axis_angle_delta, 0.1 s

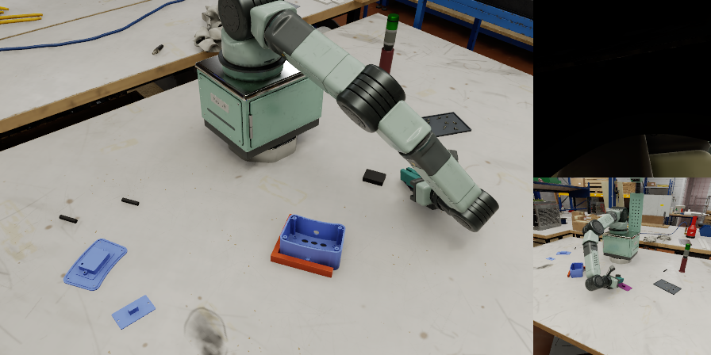R 362 167 29, -91 26 -32, -28 -96 0, 6. Camera 875 -688 816, -59 48 -65, 63 78 0

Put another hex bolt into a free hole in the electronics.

position: 0.0 0.1 0.0; gripper: 0.4
